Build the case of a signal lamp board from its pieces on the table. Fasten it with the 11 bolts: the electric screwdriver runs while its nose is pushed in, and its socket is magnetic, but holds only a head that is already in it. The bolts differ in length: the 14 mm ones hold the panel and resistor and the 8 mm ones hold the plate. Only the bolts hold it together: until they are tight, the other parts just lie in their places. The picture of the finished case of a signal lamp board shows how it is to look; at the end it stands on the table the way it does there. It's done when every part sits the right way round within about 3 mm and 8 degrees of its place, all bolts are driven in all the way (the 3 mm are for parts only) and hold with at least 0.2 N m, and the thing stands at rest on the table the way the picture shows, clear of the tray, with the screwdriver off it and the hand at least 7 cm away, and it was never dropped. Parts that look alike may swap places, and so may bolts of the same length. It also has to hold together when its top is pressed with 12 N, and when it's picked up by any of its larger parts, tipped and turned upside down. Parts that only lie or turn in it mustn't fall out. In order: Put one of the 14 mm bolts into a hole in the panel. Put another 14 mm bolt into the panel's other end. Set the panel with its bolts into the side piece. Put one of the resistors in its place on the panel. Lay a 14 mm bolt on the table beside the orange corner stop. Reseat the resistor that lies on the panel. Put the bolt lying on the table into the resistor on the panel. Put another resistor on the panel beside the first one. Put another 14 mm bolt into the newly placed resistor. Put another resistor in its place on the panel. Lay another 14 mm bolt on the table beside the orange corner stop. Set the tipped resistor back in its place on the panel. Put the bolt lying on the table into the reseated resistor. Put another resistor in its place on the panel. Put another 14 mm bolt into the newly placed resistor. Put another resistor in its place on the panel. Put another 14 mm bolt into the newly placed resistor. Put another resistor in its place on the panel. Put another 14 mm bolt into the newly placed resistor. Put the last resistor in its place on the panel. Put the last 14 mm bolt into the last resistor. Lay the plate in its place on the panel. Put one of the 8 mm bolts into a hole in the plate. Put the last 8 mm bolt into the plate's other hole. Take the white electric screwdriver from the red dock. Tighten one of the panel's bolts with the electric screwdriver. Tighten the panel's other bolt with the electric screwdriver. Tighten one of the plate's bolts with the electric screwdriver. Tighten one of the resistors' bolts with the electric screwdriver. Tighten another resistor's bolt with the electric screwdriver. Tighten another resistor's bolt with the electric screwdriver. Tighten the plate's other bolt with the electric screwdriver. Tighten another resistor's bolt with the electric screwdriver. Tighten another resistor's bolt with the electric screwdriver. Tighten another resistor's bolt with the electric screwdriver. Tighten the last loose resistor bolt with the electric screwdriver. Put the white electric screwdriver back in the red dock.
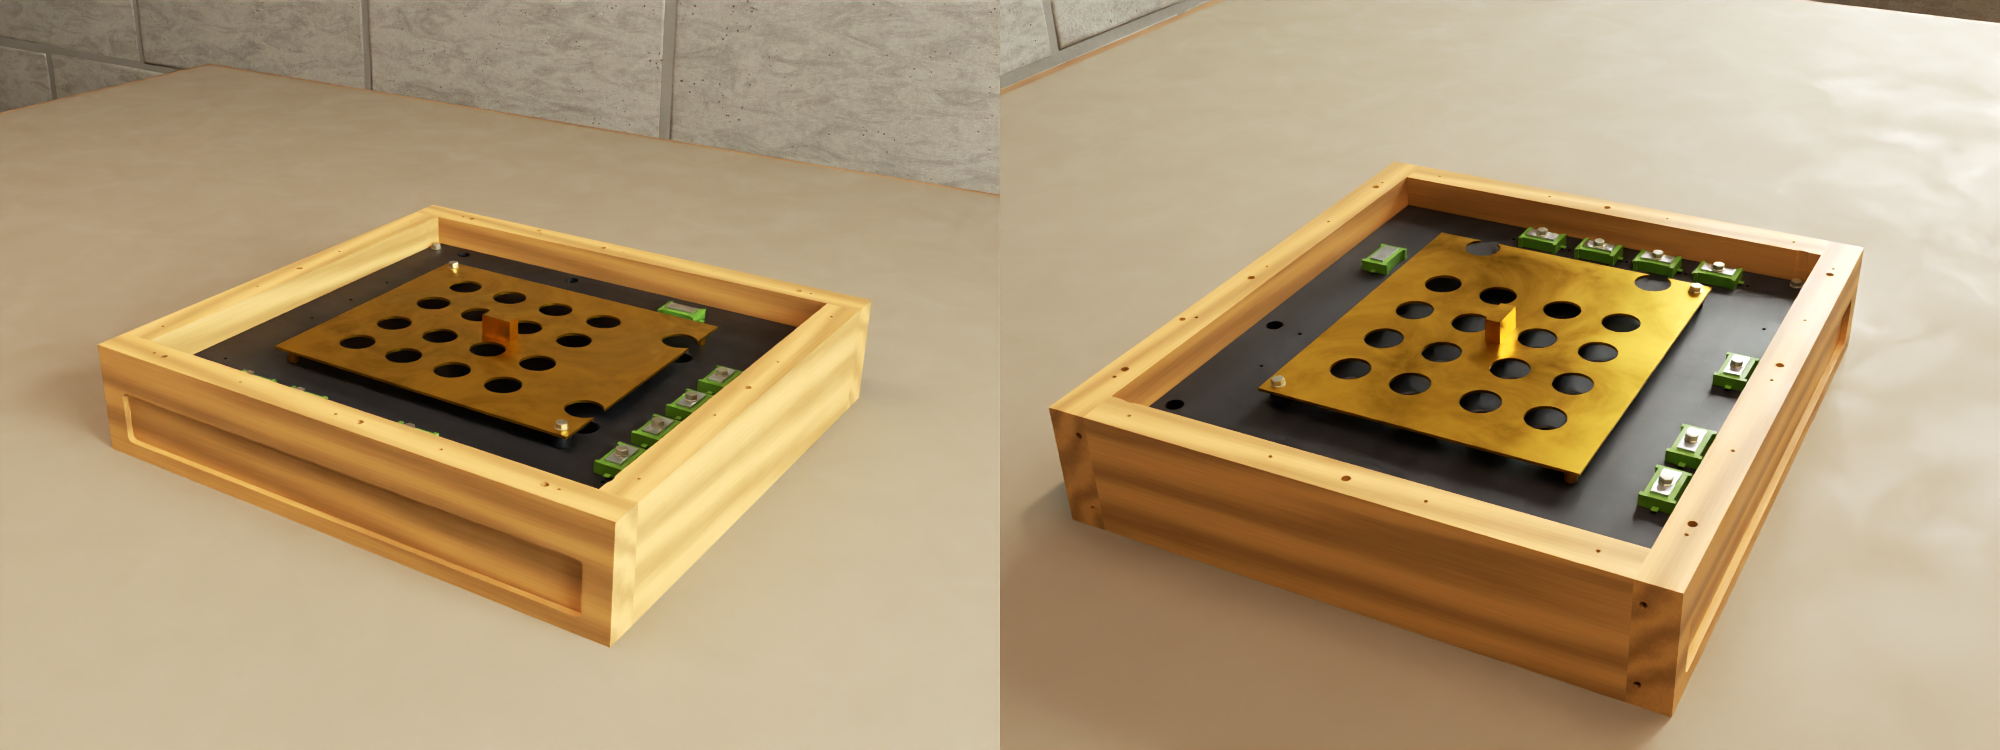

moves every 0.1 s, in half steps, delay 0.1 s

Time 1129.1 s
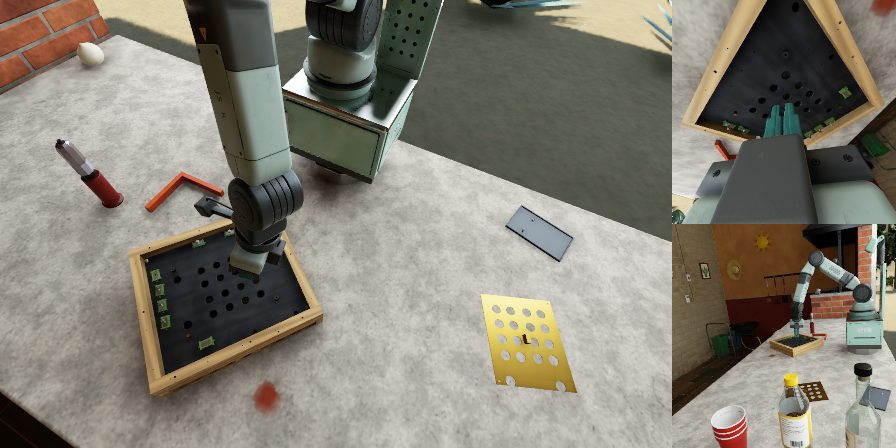C557 R466636307474597497484493402006e478508349

R398506505506474491500
R394508506506472491500
R398512507506472491500
R401514510504472493500
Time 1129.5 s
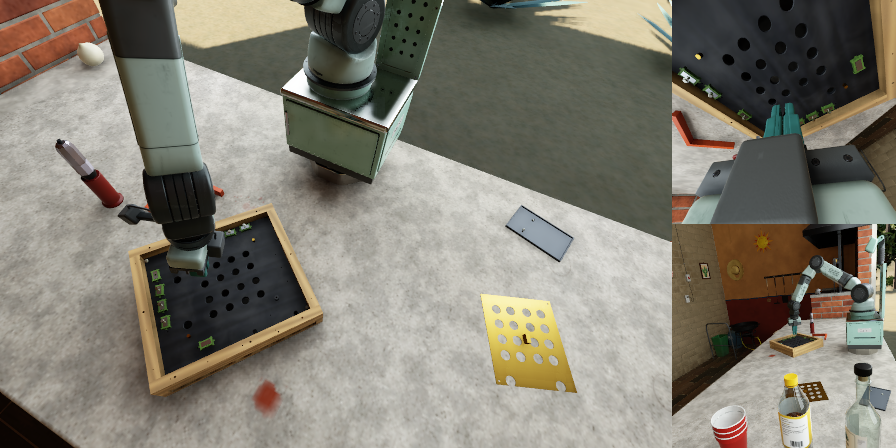C557 R443637309481598497504498400006e458514358

R408516511503474494500
R424516510501478493500
R449516507501484496500
R470514502499492499500e475524515
